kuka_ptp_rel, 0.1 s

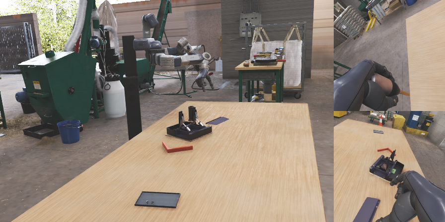R joints 78 87 -91 98 51 -116 157, 386 -527 219, 27 -30 -92, -74 -68 1, 59, tips 15 -4 124, 15 97 125, 6 43 74, -10 40 66, -21 39 60. L joints 25 95 -72 113 64 -102 81, 442 52 300, 0 -1 -100, -100 0 0, 27, tips 14 -23 124, 23 -66 126, 7 -66 126, -10 -43 56, -22 -42 51. Torso joints 559. Base. Camera -85 -2551 580, 9 97 -23, 99 -11 -6

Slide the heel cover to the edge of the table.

R: PTP_REL {A1 -0.45, A2 0.06, A3 0.08, A4 0.10, A5 0.10, A6 -0.47, A7 0.37}
R: GRIP(59.1)
L: PTP_REL {A1 0.70, A2 -0.26, A3 0.09, A4 0.15, A5 -0.04, A6 0.34, A7 -0.44}
L: GRIP(12.4)
SET_base({forward -0.3, left -0.7, turn_left -0.04})
